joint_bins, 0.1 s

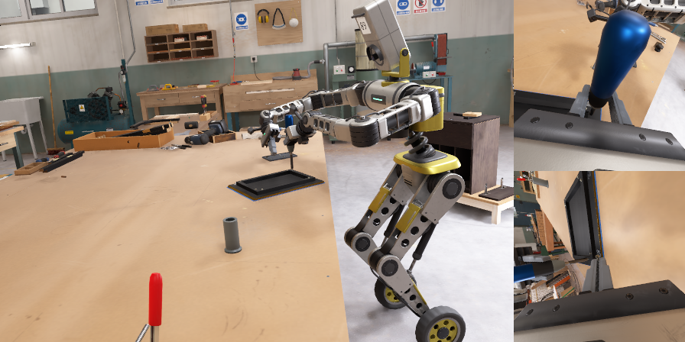R joints 72 65 -82 82 -43 67 -13, 478 -256 80, 7 79 -61, 28 -60 -75, 2. L joints 79 24 -85 104 -105 34 6, 436 -129 147, 20 -83 -51, -97 -23 0, 34. Torso joints 302. Base. Camera 937 1622 521, -19 -95 -26, -97 22 -8

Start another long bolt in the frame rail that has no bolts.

119 121 136 126 137 124 98 10 128 128 128 128 128 128 128 57 128 128 128 128
